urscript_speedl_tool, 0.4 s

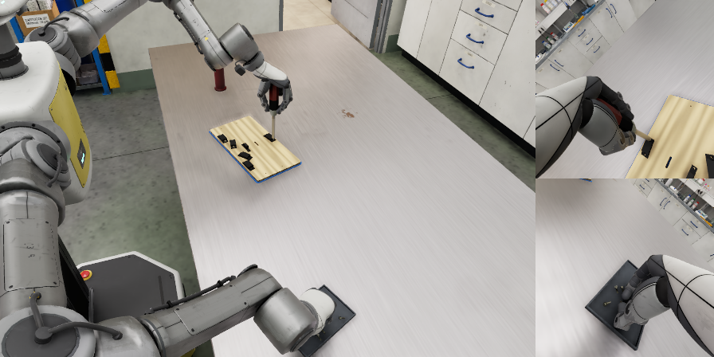R 79 788 404, -3 100 2, 64 0 77, 0, tips 18 39 122, 19 62 123, 6 47 80, -11 43 71. L 20 659 1048, -3 100 0, -100 -3 -5, 19, tips 15 -30 133, 27 -64 135, 7 -67 134, -11 -46 60. Base. Camera 794, 0 67 74, 100 0 0

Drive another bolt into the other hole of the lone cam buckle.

speedl(in_tool([0.000, 0.000, 0.000, 0.00, 0.00, 0.00]), a=5) # right
rq_move(254) # right
set_thumb([0.000, 0.000, 0.000]) # right
set_index([0.000, 0.000, 0.000]) # right
set_middle([0.000, 0.000, 0.000]) # right
set_ring([0.000, 0.000, 0.000]) # right
speedl(in_tool([0.005, 0.000, -0.001, 0.00, 0.00, 0.00]), a=5) # left
rq_move(244) # left
set_thumb([0.000, 0.000, 0.000]) # left
set_index([0.000, 0.000, 0.000]) # left
set_middle([0.000, 0.000, 0.000]) # left
set_ring([0.000, 0.000, 0.000]) # left
set_base([0.000, 0.000, 0.000])
